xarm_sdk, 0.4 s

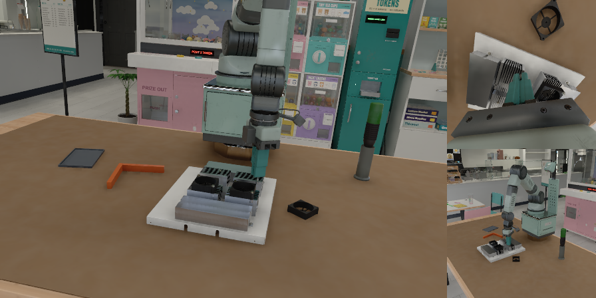R 376 94 87, 0 0 -100, 85 52 0, 5. Camera 1210 152 428, -93 -17 -33, -20 98 7
arm.set_servo_cartesian([376.4, 94.3, 87.2, -180.0, -0.1, 121.4])
arm.set_gripper_position(42)

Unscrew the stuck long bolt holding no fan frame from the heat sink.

arm.set_servo_cartesian([375.6, 94.8, 87.2, -179.9, 0.0, 124.6])
arm.set_gripper_position(2)
